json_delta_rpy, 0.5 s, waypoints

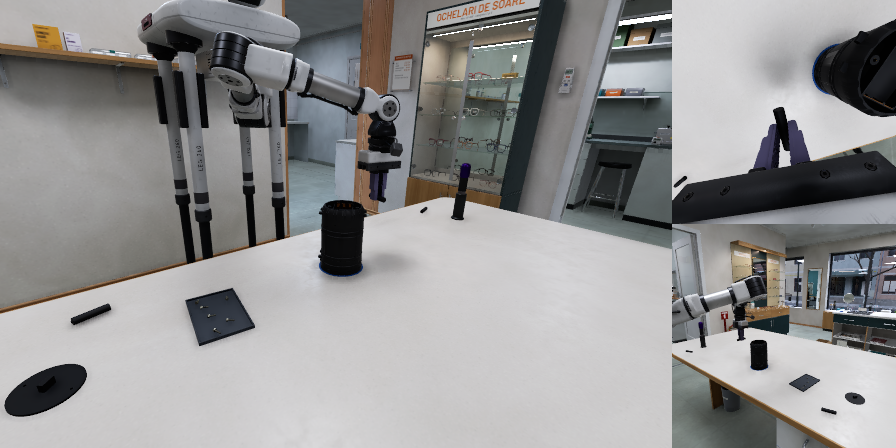R 703 127 165, 0 1 -100, -16 -99 -1, 13. Base. Camera 1261 -509 377, -71 62 -34, 65 76 3

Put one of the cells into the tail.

{"arm": {"position": {"x": 18.5, "y": -116.8, "z": 35.0}, "rotation": {"roll": -0.2, "pitch": 0.1, "yaw": -30.7}, "grip": 0.09}}
